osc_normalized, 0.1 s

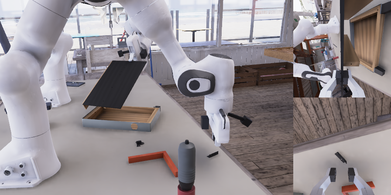R 650 -434 62, 0 0 -100, -27 -96 0, 24. L 460 112 247, -52 -72 -46, 29 35 -89, 3. Camera 260 -1189 486, 19 93 -31, 98 -21 -4

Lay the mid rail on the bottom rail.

[0.000, -0.001, 0.000, 0.000, 0.000, 0.000, 0.41, -0.017, -0.081, -0.088, -0.028, 0.049, 0.099, 0.99]
